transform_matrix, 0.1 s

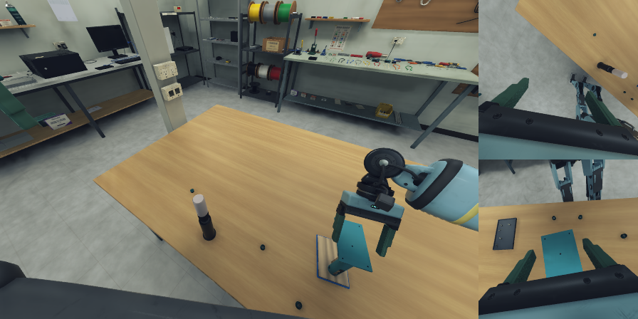R 353 -274 169, -60 12 -79, 21 98 -1, 92. L 374 455 462, 0 0 -100, 0 -100 0, 110. Base. Camera 175 9 601, 72 8 -69, 11 -99 0
right matrix: -0.770 0.214 -0.602 0.353 0.175 0.977 0.124 -0.274 0.614 -0.010 -0.789 0.169; gripper: 0.092
left matrix: 1.000 0.003 0.002 0.374 0.003 -1.000 0.000 0.455 0.002 0.000 -1.000 0.462; gripper: 0.110
base: 0.000 0.000 0.000

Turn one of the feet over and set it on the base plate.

right matrix: -0.769 0.214 -0.602 0.356 0.175 0.977 0.124 -0.274 0.615 -0.010 -0.788 0.179
left matrix: 1.000 0.003 0.002 0.374 0.003 -1.000 0.000 0.455 0.002 0.000 -1.000 0.463
